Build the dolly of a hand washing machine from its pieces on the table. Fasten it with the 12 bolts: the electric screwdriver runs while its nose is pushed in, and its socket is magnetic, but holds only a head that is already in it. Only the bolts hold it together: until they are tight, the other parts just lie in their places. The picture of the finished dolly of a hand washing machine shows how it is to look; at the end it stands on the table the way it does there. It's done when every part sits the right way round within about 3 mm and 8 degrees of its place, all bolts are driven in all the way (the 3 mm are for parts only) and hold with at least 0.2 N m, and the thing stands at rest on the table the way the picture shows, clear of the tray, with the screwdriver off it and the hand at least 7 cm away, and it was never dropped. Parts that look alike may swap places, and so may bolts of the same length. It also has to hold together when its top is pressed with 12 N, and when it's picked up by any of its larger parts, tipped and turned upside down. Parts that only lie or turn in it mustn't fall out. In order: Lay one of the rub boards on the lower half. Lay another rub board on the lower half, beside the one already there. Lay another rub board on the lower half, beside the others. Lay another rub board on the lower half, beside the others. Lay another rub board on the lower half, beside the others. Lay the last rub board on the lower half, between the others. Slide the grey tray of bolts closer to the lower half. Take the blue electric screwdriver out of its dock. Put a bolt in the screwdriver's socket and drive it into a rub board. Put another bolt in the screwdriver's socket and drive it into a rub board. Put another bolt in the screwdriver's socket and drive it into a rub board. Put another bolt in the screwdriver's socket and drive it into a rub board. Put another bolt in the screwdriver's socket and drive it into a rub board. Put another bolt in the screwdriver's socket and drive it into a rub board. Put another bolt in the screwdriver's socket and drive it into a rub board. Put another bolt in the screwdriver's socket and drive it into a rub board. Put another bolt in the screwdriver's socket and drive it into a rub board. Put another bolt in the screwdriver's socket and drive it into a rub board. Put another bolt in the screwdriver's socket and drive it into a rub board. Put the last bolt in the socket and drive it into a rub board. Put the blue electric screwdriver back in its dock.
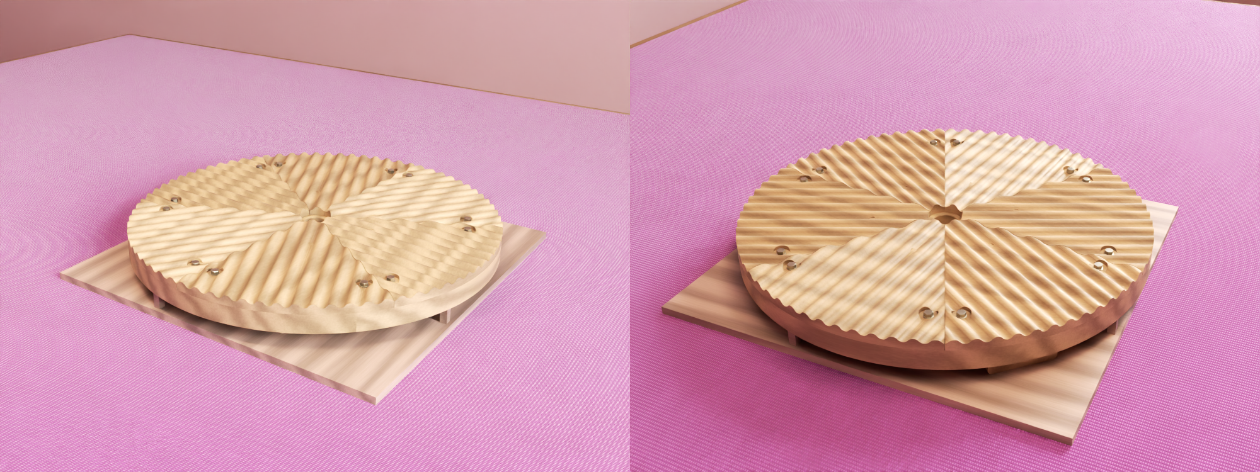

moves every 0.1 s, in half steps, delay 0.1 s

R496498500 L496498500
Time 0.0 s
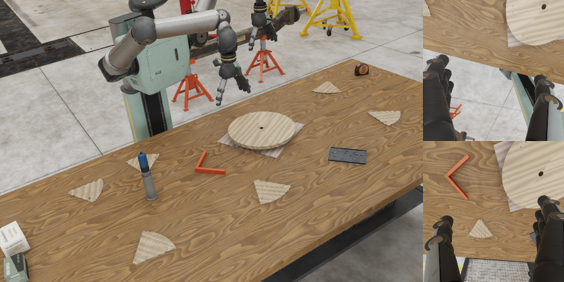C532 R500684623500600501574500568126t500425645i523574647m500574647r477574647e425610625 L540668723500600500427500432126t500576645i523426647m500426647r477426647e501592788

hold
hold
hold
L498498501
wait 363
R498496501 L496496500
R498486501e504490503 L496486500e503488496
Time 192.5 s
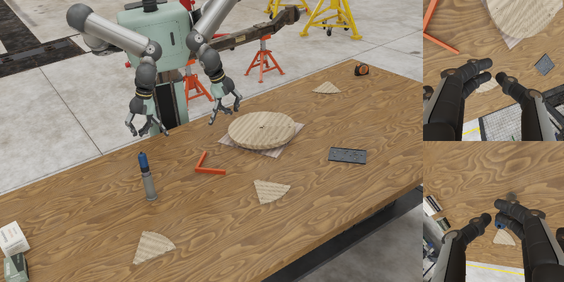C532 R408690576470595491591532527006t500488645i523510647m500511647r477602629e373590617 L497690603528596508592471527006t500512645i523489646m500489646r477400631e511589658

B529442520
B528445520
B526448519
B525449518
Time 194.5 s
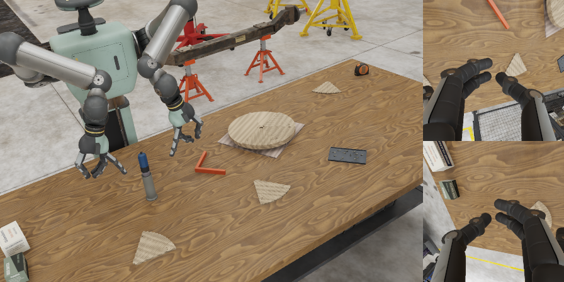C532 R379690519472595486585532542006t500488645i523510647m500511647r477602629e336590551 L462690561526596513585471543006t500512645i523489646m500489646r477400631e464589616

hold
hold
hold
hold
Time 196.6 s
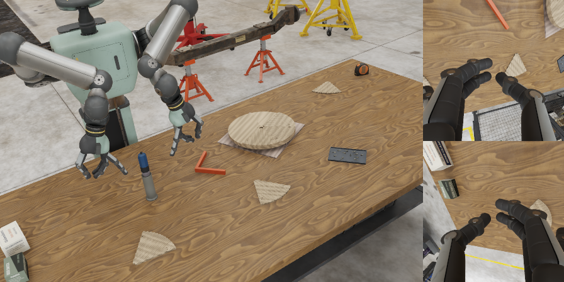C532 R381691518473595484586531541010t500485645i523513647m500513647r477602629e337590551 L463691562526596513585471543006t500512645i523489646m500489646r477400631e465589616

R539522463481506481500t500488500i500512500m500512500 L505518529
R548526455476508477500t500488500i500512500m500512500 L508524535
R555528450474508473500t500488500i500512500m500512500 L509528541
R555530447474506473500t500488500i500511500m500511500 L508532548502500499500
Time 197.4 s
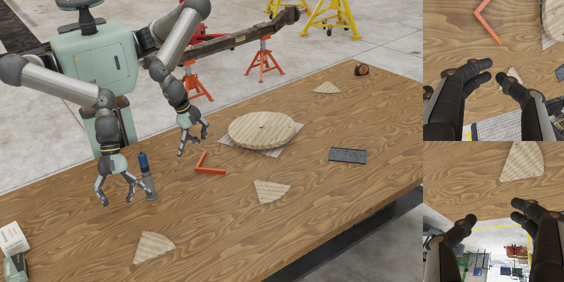C532 R403704496502589455597509523054t500464645i523535647m500535647r477602629e337604544 L466703579527595514585470543006t500512645i523489646m500489646r477400631e475593623

R555530447477504467500m500501500 L509546541e516520500
R555536447477506467500 L506554531502502499500
R554544448480504468500 L503556519
R541564459486502474500e503586485 L501558511500500500500
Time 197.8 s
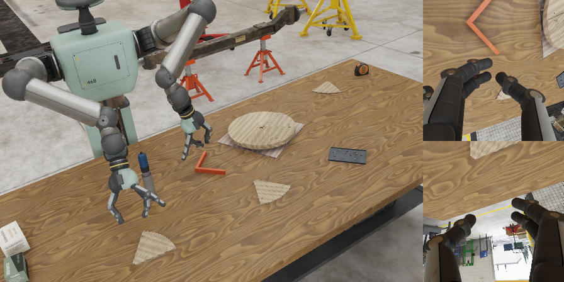C532 R416711484519579441598490518055t500463645i523536647m500536647r477602629e338615540 L468714587528595514585469542006t500513645i523489646m500489646r477400631e480597624

R526580472490502482500 L500554504e511548483
R512586489492500490500 L499544503e516552487
R504576500495498496500e506570499 L498532501
R498562505e496568497 L497524504
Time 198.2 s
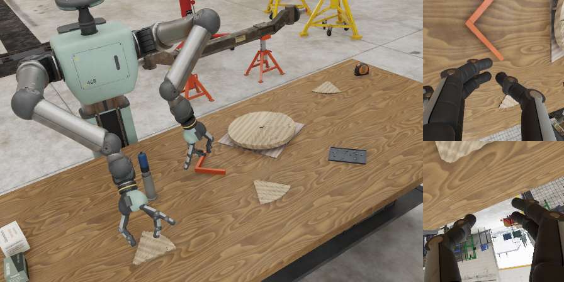C532 R422728479527572436596481518056t500463645i523536647m500536647r477602629e340631538 L469725587528595514585469542006t500513645i523489646m500489646r477400631e482607621

R495538503 L498514501
R496516502 L498506501
R499502503
hold
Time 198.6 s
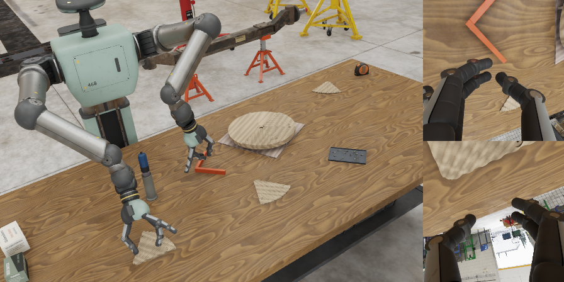C532 R421735479527572436596480519056t500463645i523536647m500536647r477602629e339640538 L468728587528595514585469542006t500513645i523489646m500489646r477400631e483611620

hold
hold
R498498501
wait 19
R498500501
R498510501
R499522503
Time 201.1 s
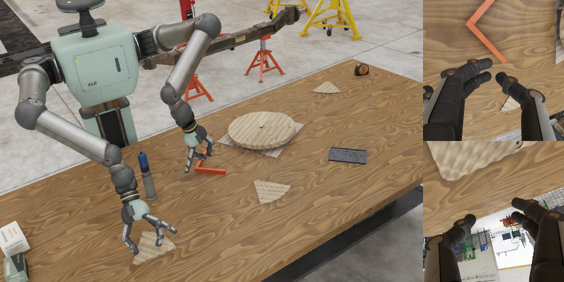C532 R421736479527572436596480519056t500463645i523536647m500536647r477602629e340640538 L469728587528595514585469542006t500513645i523489646m500489646r477400631e483611620

R499538503
R498548501
R498544501
R499532503500500500500e504538507
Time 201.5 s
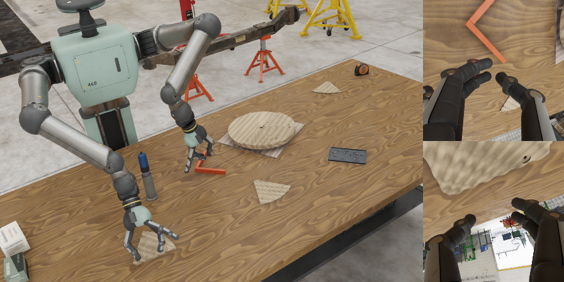C532 R421744479527572436596480519056t500463645i523536647m500536647r477602629e341646539 L469728587528595514585469542006t500513645i523489646m500489646r477400631e483611620

R499524503
R496518502
R498514501
R499512503
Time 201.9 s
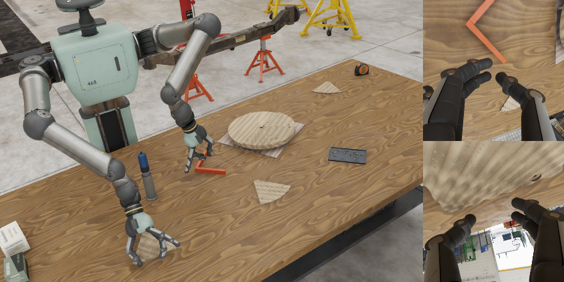C532 R421750479527572436596480519056t500463645i523536647m500536647r477602629e342651540 L469728587528595514585469542006t500513645i523489646m500489646r477400631e483611620

hold
hold
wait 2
Rt500499500
R496502509
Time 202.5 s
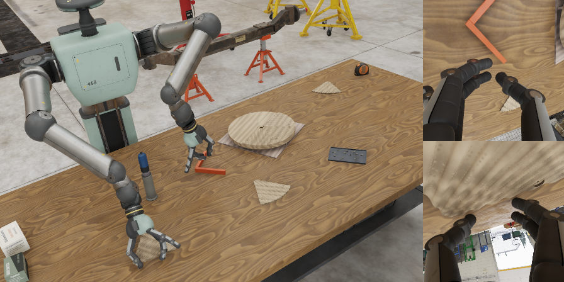C532 R421751479527572436596480519055t500463645i523536647m500536647r477602629e342653540 L469728587528595514585469542006t500513645i523489646m500489646r477400631e483611620

R490502519503502501500
R483502536511510503500
R482502555520518507500
R481502570525524509500
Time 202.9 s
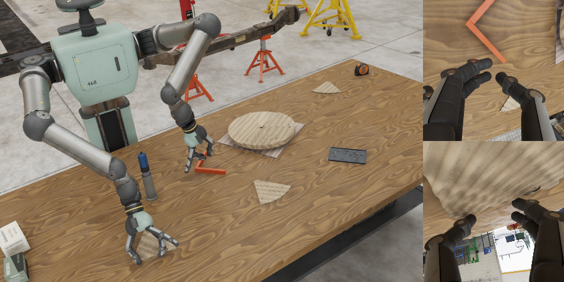C532 R419751484523575438597481513055t500463645i523536647m500536647r477602629e341652540 L469728587528595514585469542006t500513645i523489646m500489646r477400631e483611620

R481502579530528509500e525506509
R482504580532528508500t500497501
R488504577532526508500
R489502563524522507500
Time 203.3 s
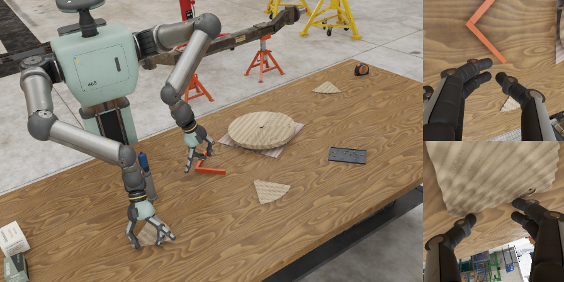C532 R416752499508588453599486490056t500463645i523536647m500536647r477602629e344653541 L469728587528595514585469542006t500513645i523489646m500489646r477400631e483611620

R494502547518516504500t500499500
R495494528511510503500t500500499i500499500 L496500497
R496482514 L492500490
R497470504t500501500i500498500 L488504482500498500500
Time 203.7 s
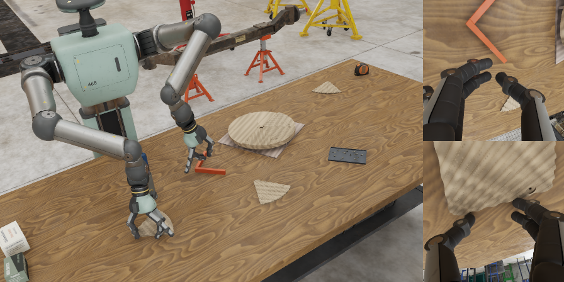C532 R415751508501593463597490479057t500462645i523537647m500536647r477602629e347654542 L468729586528595514585469542006t500513645i523489646m500489646r477400631e482611620

R496464500501498502500i500499500m500499500 L481506474500496500500
R483464498503492505500t500504500i500496500m500496500 L476508465500494500500
R470472496504486511500t500507500i500493500m500493500e492472493 L474512457500494500500
R452478492506478519500t500510500i500490500m500490500 L472512449498494501500
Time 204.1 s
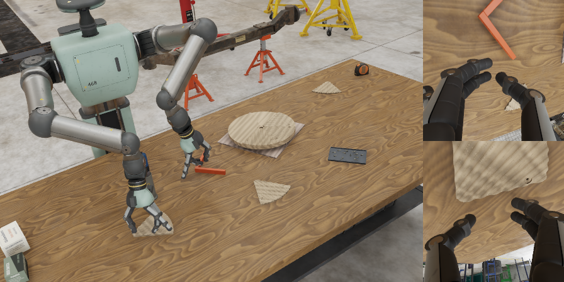C532 R412744508500593464598493482053t500463645i523534647m500534647r477602629e346650541 L465730580527595515584469545006t500513645i523489646m500489646r477400631e479614615

R435480490510468526500t500511500i500489500m500488500 L469514447498494501500
R422484486515460531500t500512500i500489500m500488500e481460490 L468514445498494501500
R417484486516458530500t500512500i500488500m500488500 L467514443498494501500e452526458
R417482486518458529500t500512500i500488500m500488500 L470510446498494501500
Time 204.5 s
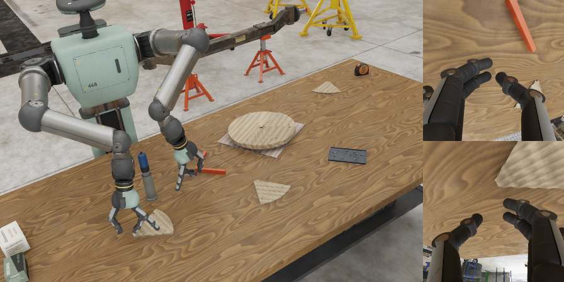C532 R398741505490595470599513509028t500475645i523522647m500521647r477602629e341642539 L458734568526595516582470549006t500513645i523489646m500489646r477400631e471619607

R419484485521458530500t500508500i500494500m500494500e486466496 L472510449498494501500
R424492489520462528500t500506500i500495500m500495500 L476514461500494500500
R434484488517464523500t500502499i500498499m500498499e493476499 L480508463
R448488492514472517500t500506498i500494498m500494498r500498502 L484506475498498501500
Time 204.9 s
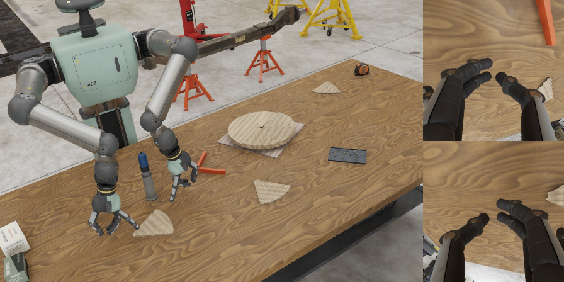C532 R381738502478595479587529541010t500485645i523513647m500512647r477602629e337635537 L453737557525595517580470553006t500513645i523489646m500489646r477400631e461623599

R463490495509482513500t500511495i500490496m500490496r500496503 L489504483498498501500
R479494500506490506500t500513495i500489496m500489496r500494505 L495500491
Rm500493497r500494505
Rt500496503i500506503m500505502r500503498
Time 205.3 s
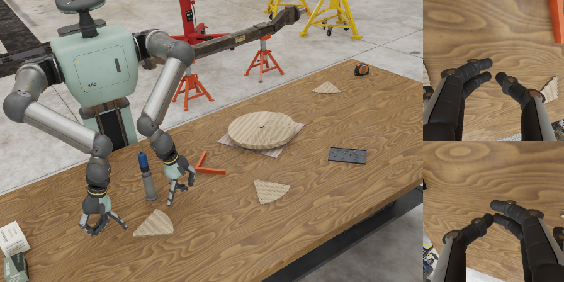C532 R374737501474595482579531553000t500492642i523503643m500506645r477598633e334632537 L450738553524596517579471554006t500513645i523489646m500489646r477400631e457626597

Rr500505496
hold
Rt500497501r500503498
hold
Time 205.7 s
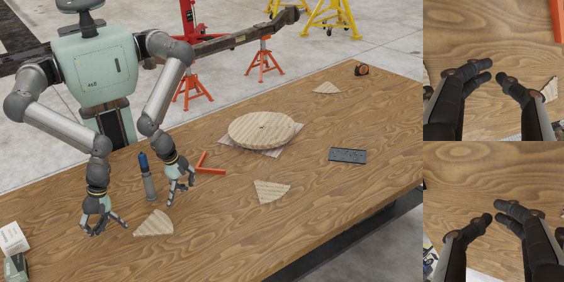C532 R374737501474595482579531553004t500489645i523510646m500510646r477602630e334632537 L451738553524596517579471554006t500513645i523489646m500489646r477400631e457626597

hold
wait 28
R498508505501502502500 L504506500500502500500
R497522511499506503500 L509520495500506500500
R497532515498510501500 L513532491500508500500
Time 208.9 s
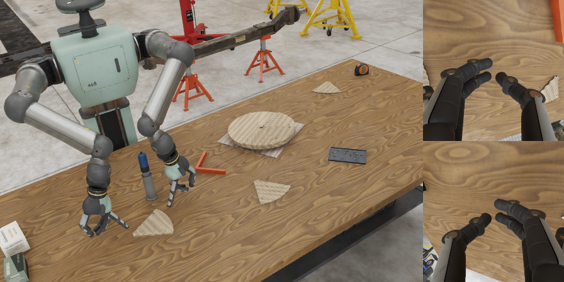C532 R374738501473595483579532552005t500488645i523510647m500510646r477603629e335632537 L451739553524596516580471553006t500513645i523489646m500489646r477400631e457626597

R497536515500510500500 L517536489499510498500
R496534514500508500500 L511530492499508498500
R497524511 L504524495e498532496
R499516507500502500500e513514502 L502518499498502501500
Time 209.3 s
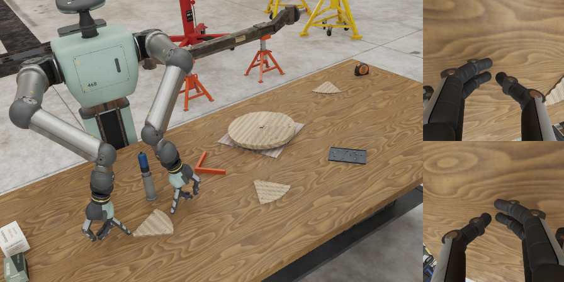C532 R373746504472595484582532547005t500488645i523510647m500510646r477603629e336638537 L454746550526595515583470548006t500513645i523489646m500489646r477400631e456632595

R500516504 L499518503
R504510503 L496510500
R504506507 L490506499
R507498505 L487498493
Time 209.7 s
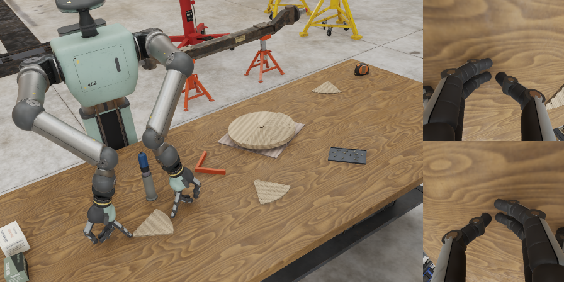C532 R374749504471595485582532546005t500488645i523510647m500510646r477603629e338640538 L453750549525596514583471547006t500513645i523489646m500489646r477400631e455635595

R508496507 L486498496
R509496509 L489498497r500498498
R509496509 L489498497500500500500r500497497
R507498505 L490498499
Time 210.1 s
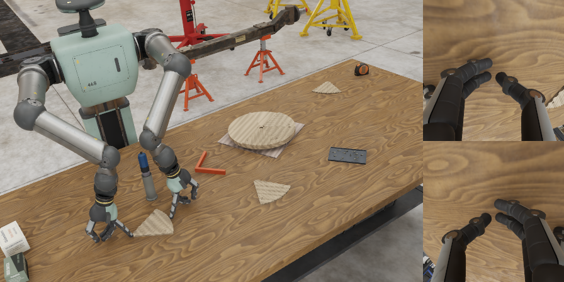C532 R375749505471595485583532546005t500488645i523510647m500510646r477599632e339640538 L451749548526596514583471548006t500513645i523489646m500489646r477403634e453636594

hold
Lr500492493
Lr500491492
Rr500506495 Lr500490491
Lr500489490
Rr500506494 Lr500489489
R503496505 L496498500r500488488
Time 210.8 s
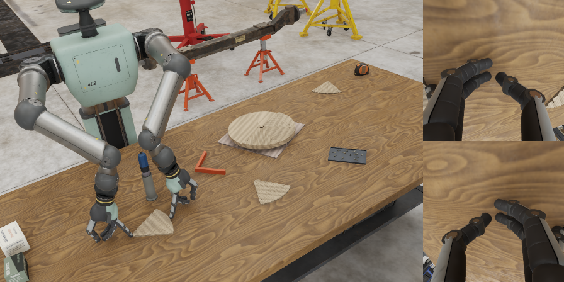C532 R376749505471595485582532546005t500488645i523510647m500510646r477598633e339640538 L451749548526596514583471548006t500513645i523489646m500489646r477405636e453636594

R503492505r500508493 L496492500r500488488
R502484504r500510491 L496486500r500487487
R502478504r500511490 L496478500r500487487
R503470505r500511490 L496470502r500487486
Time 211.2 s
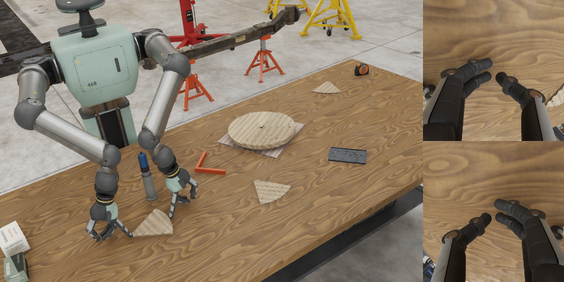C532 R376747505471594485582533546005t500488645i523510647m500510646r477596635e339639538 L451748548526595515583470548006t500513645i523489646m500489646r477403634e453635594

R503454505e500466500 L496458502497500506500r500487486
R503438505r500511489e502446504 L496448502494502510500r500487485e532466517
R504432507r500512488 L499444503492502511500r500487485
R505440509e501454506 L498452505495500512500r500486484
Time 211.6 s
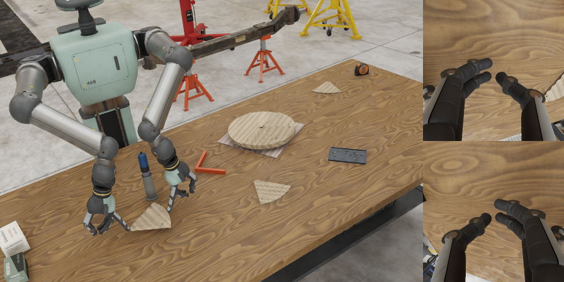C532 R375738505471594484583533546005t500488645i523510647m500510646r477597634e338632538 L451740548523596513583473548006t500513645i523489646m500489646r477402633e457629596

R506448503r500514486 L497460499495500512500r500485483
R505468504r500515485e508472507 L493480499494502510500r500486483
R505484504r500516484 L494488497r500486483
Rr500516483 Lr500486483
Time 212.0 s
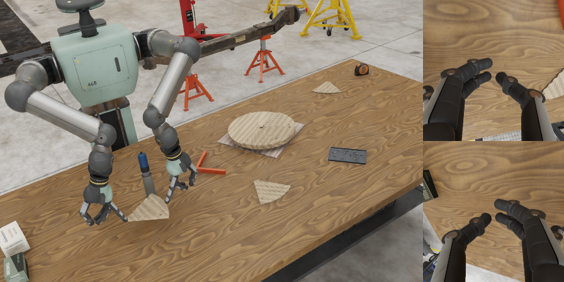C532 R375729505470594484582533546005t500488645i523510647m500510646r477597635e338623539 L452733549517598510585481549006t500513645i523489646m500489646r477400632e464624601

Rr500516483 Lr500486483
Rr500516482 Lr500486483
Rr500517482 Lr500486483
Rr500517481 Lr500486483 B499504506
Rr500517480 Lr500486483 B498510516
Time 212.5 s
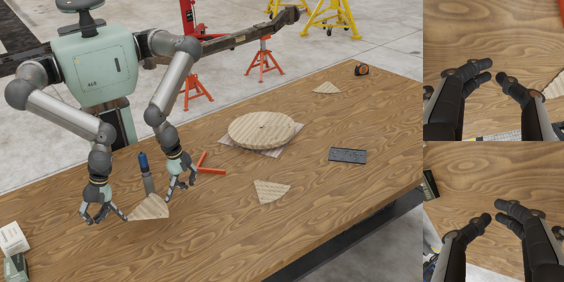C532 R375728505470594484582534545005t500488645i523510647m500510646r477598634e338622539 L452732548516598509585481549006t500513645i523489646m500489646r477400632e464624601

Rr500517481 Lr500486483 B497518528
Rr500516481 L497498504497502504500r500486483 B495525540
Rr500516482 Lr500486483 B493533552
Rr500515482 Lr500486483 B491538560
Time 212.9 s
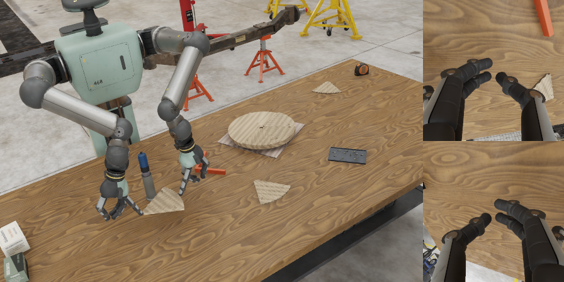C532 R393729511472594482579533552005t500488645i523510647m500510646r477598633e354622542 L466732560516598511581481556006t500513645i523489646m500489646r477400632e475624614

Rr500515483 L493496499r500486483 B490543568
Rr500515483 Lr500486483 B489544572
Rr500515483 Lr500486483 B488546575
Rr500515483 Lr500486483 B488547576
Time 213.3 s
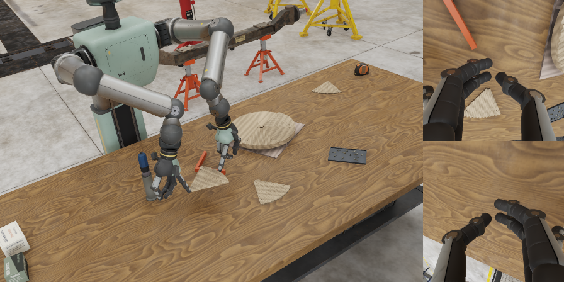C532 R437728534475594477567534567005t500488645i523510647m500510646r477598633e392622556 L499732597513598513568482571006t500513645i523489646m500489646r477400632e497623651

Rr500515483 Lr500486483 B489546575
Rr500515483 Lr500486483 B489544572
Rr500515483 Lr500486483 B490541565
Rr500515483 Lr500486483 B491537560
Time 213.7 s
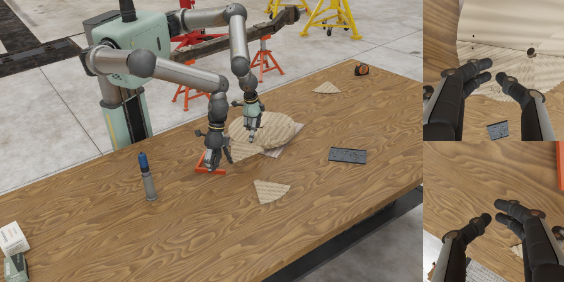C532 R479728569481594472550534580005t500488645i523510647m500510646r477598633e430622580 L525732644510598515550482585006t500513645i523489646m500489646r477400632e511623696

Rr500515483 Lr500486483 B493530549
Rr500515483 Lr500486483 B495524539
Rr500515483 Lr500486483 B497517527
Rr500515483 Lr500486483 B498509514
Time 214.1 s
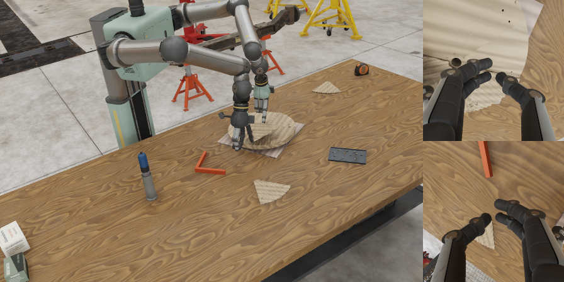C532 R503728598486594469537534586005t500488645i523510647m500510646r477598633e453622602 L537732680507598517536482591006t500513645i523489646m500489646r477400632e515624728

Rr500515483 Lr500486483
Rr500515483 Lr500486483
Rr500515483 Lr500486483
Rr500515483 Lr500486483
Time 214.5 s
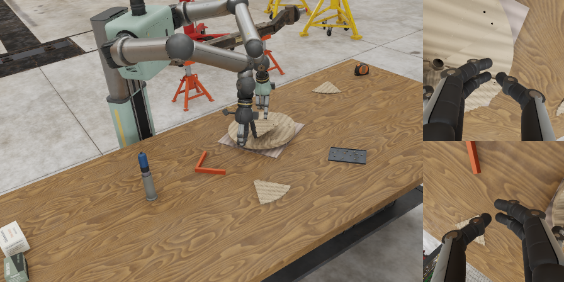C532 R506728603487594469535534587005t500488645i523510647m500510646r477598633e456622605 L538732685507598517534482592006t500513645i523489646m500489646r477400632e515624734

Rr500515483 Lr500486483
Rr500515483 Lr500486483
Rr500515483 Lr500486483
Rr500515483 Lr500486483
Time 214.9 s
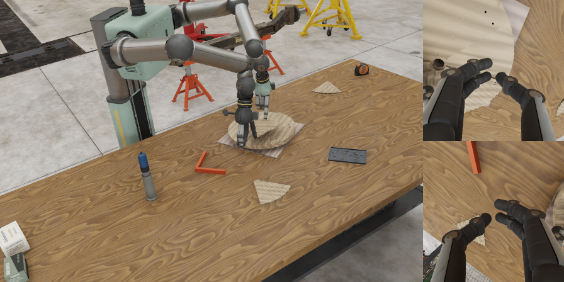C532 R506728603487594469535534587005t500488645i523510647m500510646r477598633e456622605 L538732685507598517534482592006t500513645i523489646m500489646r477400632e515624734

Rr500515483 Lr500486483
Rr500515483 Lr500486483
Rr500515483 Lr500486483
Rr500515483 Lr500486483
Rr500515483 Lr500486483
Rr500515483 Lr500486483
Rr500515483 Lr500486483
Rr500515483 Lr500486483
Rr500515483 Lr500486483
Rr500515483 Lr500486483
Rr500515483 Lr500486483
Rr500515483 Lr500486483
R503496514r500515483 L495498498r500486483
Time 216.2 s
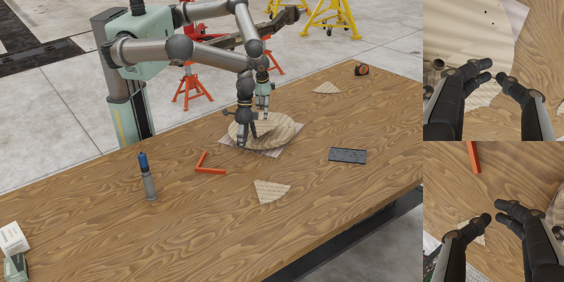C532 R506728603487594469535534587005t500488645i523510647m500510646r477598633e456622605 L538732685507598517534481592006t500513645i523489646m500489646r477400632e515624733

R509496525504496498500r500515483 L492498511498500501500r500486483
R513496541504492498500r500515483 L491496530498496501500r500486483
R521496559502488499500r500515483 L491496550498494501500r500486483
R525496575502486499500r500515483 L491496567496492500500r500486483
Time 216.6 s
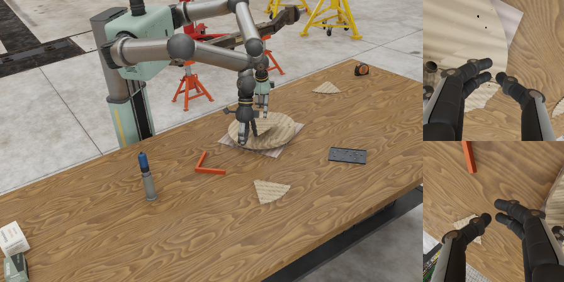C532 R508728607488594469533534588005t500488645i523510647m500510646r477598633e457623607 L538732690506598518531481593006t500513645i523489646m500489646r477400632e516623737

R530496588504484498500r500515483e532498558 L490496581496488500500r500486483
R533496594504484498500r500515483e534488570 L489494588498488501500r500486483e510490581
R534496595504484498500r500515482 L487494589498488501500r500486483
R533496594504484498500r500515482 L487494585498488501500r500486483
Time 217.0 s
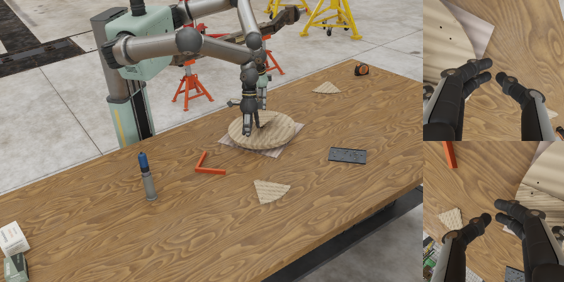C532 R515728624491594467524534591005t500488645i523510647m500510646r477598633e463622618 L536732709505598518522482596006t500513645i523489646m500489646r477400632e519621754

R527500583504484500500r500515482 L488496575498490501500r500486483
R524498569504486498500r500515482 L489496559498492501500r500486483
R517496552504490498500r500515483 L491496537498494501500r500486483e496494534
R510496535r500515483 L492496518r500486483
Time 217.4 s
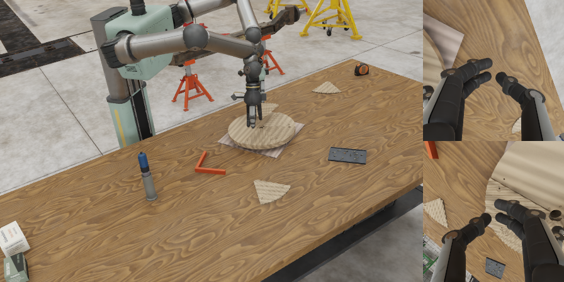C532 R520728638494594466516534593005t500488645i523510647m500510646r477598633e468623631 L534732725503598518514482597006t500513645i523489646m500489646r477400632e518621771

Rr500515483 Lr500486483
R500500512r500515482 L494496494r500486483
Rr500515482 Lr500486483
Rr500515482 Lr500486483
